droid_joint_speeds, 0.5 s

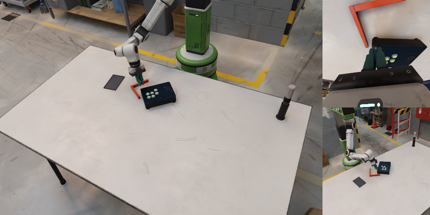R joints 45 40 -56 86 -135 96 139, 862 13 852, 15 23 -96, -85 53 0, 10. Torso joints 452. Base. Camera 1814 793 1897, -57 -39 -73, -48 87 -9

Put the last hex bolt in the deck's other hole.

[0.00, 0.00, 0.00, 0.00, 0.00, 0.00, 0.00, 0.89, 0.000, 0.093, -0.003, 0.000]
